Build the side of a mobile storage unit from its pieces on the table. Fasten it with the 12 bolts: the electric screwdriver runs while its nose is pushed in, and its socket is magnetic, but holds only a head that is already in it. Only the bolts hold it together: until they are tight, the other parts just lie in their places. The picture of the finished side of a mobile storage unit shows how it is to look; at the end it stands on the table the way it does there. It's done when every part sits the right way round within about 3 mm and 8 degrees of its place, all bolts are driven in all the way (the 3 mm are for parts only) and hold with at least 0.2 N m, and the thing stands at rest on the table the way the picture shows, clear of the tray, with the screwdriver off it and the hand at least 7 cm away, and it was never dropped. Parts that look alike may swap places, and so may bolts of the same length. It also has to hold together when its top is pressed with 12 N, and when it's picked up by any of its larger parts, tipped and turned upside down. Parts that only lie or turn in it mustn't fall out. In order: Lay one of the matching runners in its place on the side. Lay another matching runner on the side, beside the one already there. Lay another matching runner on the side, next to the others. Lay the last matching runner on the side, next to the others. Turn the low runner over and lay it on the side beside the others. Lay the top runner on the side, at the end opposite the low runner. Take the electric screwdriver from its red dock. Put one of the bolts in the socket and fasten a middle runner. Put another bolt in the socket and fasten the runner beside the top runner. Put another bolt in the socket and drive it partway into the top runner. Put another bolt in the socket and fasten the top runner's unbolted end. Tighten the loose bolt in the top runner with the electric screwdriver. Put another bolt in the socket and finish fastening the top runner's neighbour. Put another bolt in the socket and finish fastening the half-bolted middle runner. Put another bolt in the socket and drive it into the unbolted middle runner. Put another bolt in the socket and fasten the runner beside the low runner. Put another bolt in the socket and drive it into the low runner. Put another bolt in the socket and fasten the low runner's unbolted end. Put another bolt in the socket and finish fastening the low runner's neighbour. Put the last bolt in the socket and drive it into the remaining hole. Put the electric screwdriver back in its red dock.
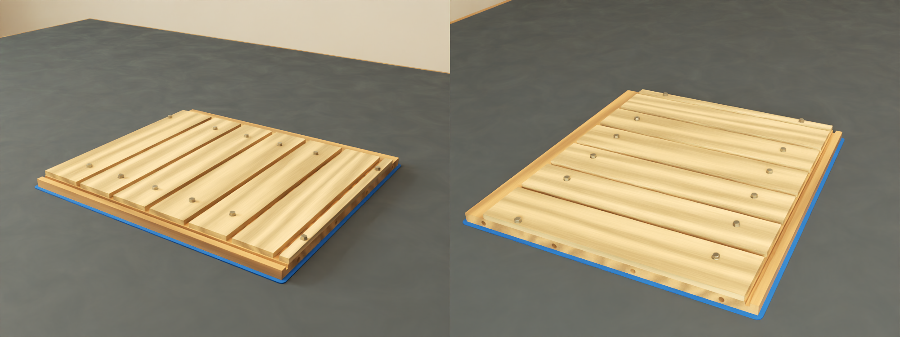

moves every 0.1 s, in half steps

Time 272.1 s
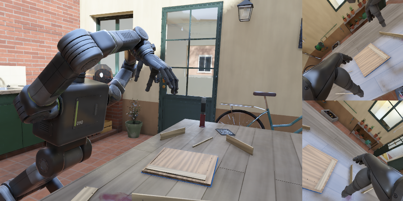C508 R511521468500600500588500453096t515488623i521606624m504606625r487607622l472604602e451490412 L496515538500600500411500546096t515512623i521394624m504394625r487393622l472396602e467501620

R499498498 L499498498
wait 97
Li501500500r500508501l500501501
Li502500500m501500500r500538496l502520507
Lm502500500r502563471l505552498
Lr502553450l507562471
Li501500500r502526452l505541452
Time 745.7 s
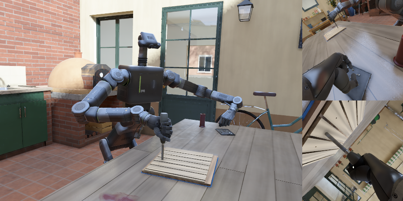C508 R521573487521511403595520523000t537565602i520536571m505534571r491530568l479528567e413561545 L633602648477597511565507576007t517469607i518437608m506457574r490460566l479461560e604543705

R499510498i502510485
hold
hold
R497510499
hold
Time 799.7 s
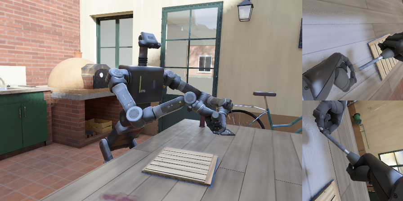C508 R589580533518587453598487513000t536563603i520536570m505534570r491530567l479528566e483566553 L592589575412538472453431554000t518461606i520450608m507455563r490457556l478458551e606555679

Lt502488492
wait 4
Ri501510485
Rm500508487
Rl499512482
hold
Rt498503498
Rt498504498
R497496504t498504497l498512482
R500496509t498505497i502510485
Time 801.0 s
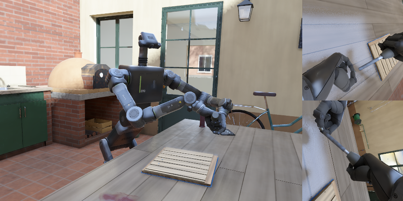C508 R589580533518587453598487513000t535563603i520536570m505534570r491530567l479529566e483567553 L592589575412538472453431554000t518461606i520450608m507455563r490457556l478458551e606555679

R503498512500500500500
R503500512 L498496501i502510493
R500500509
R498496505t498505497
hold
Rt498506497
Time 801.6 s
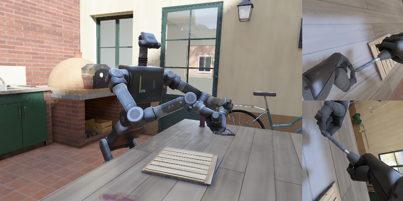C508 R590580536518586453598487513000t535564602i520536570m505534570r491530567l479529566e484567554 L592589575412538472453431554000t517461606i519449608m507455563r490457556l478458551e606554679

Rt499503499
Rt499502499
R497498504
R496500506
R498502510
R500502509
R501504511t498504498
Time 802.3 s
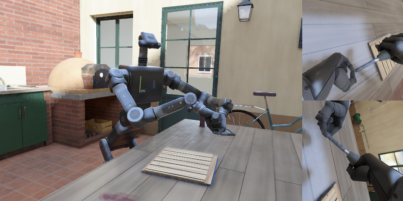C508 R590581537518587453598487513000t535563603i520536570m505534570r491530567l479529566e484568555 L592589575412538472453430554000t517461606i519449608m507455563r490457556l478458551e606554680

R500504509 L496494497
R500502509
R500502509t498505497m501508487
hold
R498502510
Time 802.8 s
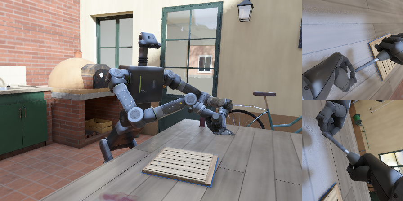C508 R590582537518587454598486513000t535564602i520536570m506534570r491530567l479528566e484568555 L593589575412538472453430554000t517461606i519449608m507455563r490457556l478458551e605554680

R498502510t497505497
R498502510m500508487
R498500510t498503498
R498502510t499502499r499513484
R498504510
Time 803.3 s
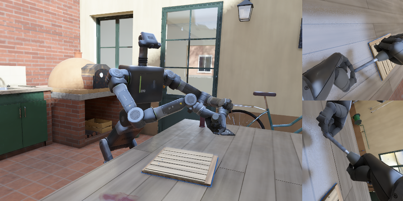C508 R590583538518587454598486513000t535564602i520536570m506534570r491530567l479529566e484568555 L592589575412538472453430554000t517461606i519449608m507455563r490457556l478458551e605554680

R499504512t500502499
R497504512
Rt499503499
R498498505
R497492499t498504498
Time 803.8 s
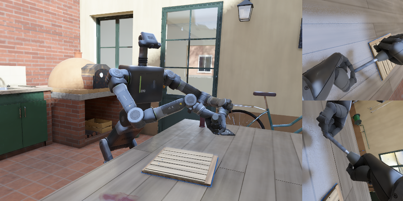C508 R590583538518587454598486513000t536563603i520536570m506534570r491530567l479529566e484568556 L592590576412538472453430554000t517461606i519449608m507455563r490457556l478458551e605555680

R497488495
R497488495m499508487
R496488497t497505497r498512483 L496494495500500500500
hold
hold
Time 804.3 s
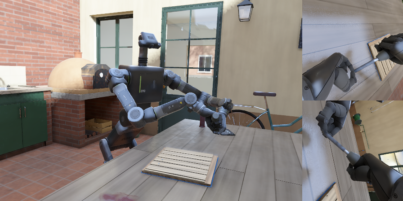C508 R590581537518586453598487513000t535564603i520536570m505534570r491530567l479529566e484567555 L592589575412538472453430554000t518461606i519449608m507455563r490457556l478458551e606554679

Rt499503498
Rt500502499l498512482
Rm500508487
Rt499502499
Rt498503498i501510485
hold
Rt498504498
hold
Rt498504498
Rt498505497r499512483
hold
Lt501492495i501507496
R496494500t498505497i502510485m501508487 Lt500499499i500501499
R495492498 Lt500501500i500499500
R494488492t498506497 Lt500502500i500498500
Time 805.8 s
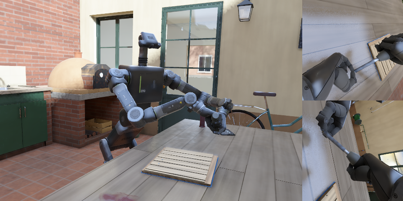C508 R590581536518586453598487513000t535564602i520536570m506534570r491530567l479528566e484567555 L592589575412538472453430554000t518462606i519449608m507455563r490457556l478458551e606554679

R494486487 Lt500503500i500497500
R495484485 Lt500503500i499497500
R490482478500500500500t498506496m500508487 L501502511501498497500t500504500i499494500m500501502r500501502l500501501
R475478463495502503500 L513510536503494492500t500507500i499491500m500501506r500501504l500501504
R457478452488502503500 L527514560507488483500t500505500m500502507r500503504l500501503
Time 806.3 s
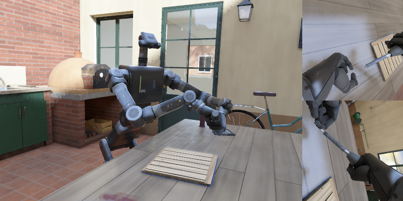C508 R588578531517586451598488513000t535564602i520536570m506534570r491530567l479528566e483565552 L593590578413540471450431553003t517467606i518442608m507456565r490458558l478459552e606554683

R435478445482502504500t497507496 L541510576512480470500t500502500m499501507r500501505l501501505
R424482444478502506500 L551506582517476461500m499500506l500500503
R420484441475504508500t497507495 L554506585518474455500r500500503l500500503
R424488439475504508500m499508487 L554510583520472455500r500500502l500500502
R424488435475504508500 L551512582520472455500m500500501r500500503l501501503
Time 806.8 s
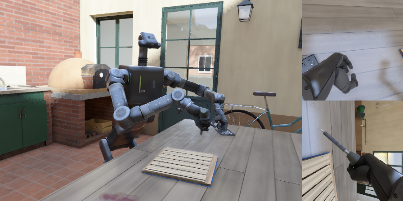C508 R567573513511573433599496512000t534565602i520536570m505534570r491530567l479529566e468565544 L610595600444574463417450526007t517469606i518437608m506456574r490460564l478460558e606541702

R424488435475502508500 L549514578519472457500
R422488436474502506500 L548516577519472457500
R419490435476504505500t498507496 L547516577519472457500
R419492430477504507500 L546514582520472455500
R425490432477504507500t498505497 L548512581518474455500
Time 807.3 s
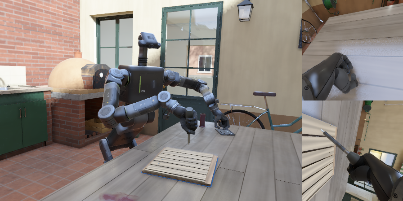C508 R547571494505556417599505509000t535565602i520536570m505534570r491530567l479529566e449564539 L624600621487594468401485497007t517469606i518437608m506457574r490460566l479461560e604533712

R428488435475504508500i502509484m500508487 L549512578518472455500
R427486437475504508500 L541510567517476461500
R428486439476502505500t499503498 L520504537509486478500
R426488438476502505500t499501499
R426488434475504508500t500501500 L498498501
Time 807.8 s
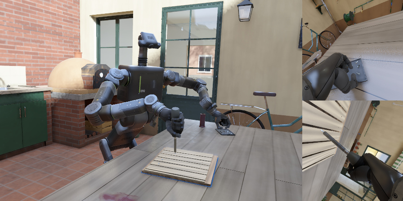C508 R528567477500535406599512505000t535564602i520536570m505534570r491530567l479529566e432560538 L632602633511597476402507483007t517469606i518437608m506457574r490460566l479461560e603532715

R426488434475504508500
R425490437476504505500l499512482
R424494439476504505500
R431496445477502507500
R446502457480502505500
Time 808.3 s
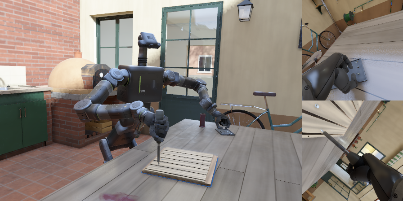C508 R511565462496515401598518499000t536563603i520536570m505534570r491530567l480529566e418557539 L632602633511597477402507483007t517469606i518437608m506457574r490460566l479461560e603532715

R466514476488502503500l498512482
R482520491
R493512499
R499502503502500499500
R499498503
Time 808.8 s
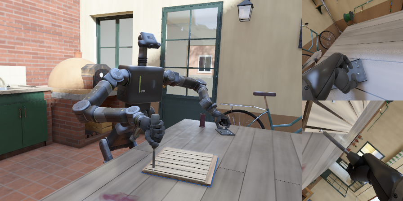C508 R506569459495509401598520497000t536563603i520536570m505534570r491530567l479529566e416558542 L632602633511597477402507483007t517469606i518437608m506457574r490460566l479461560e603532715

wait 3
Rm501508487
Ri501510485
hold
Rm500508487
Rt498503498
hold
Rt498504497
hold
hold
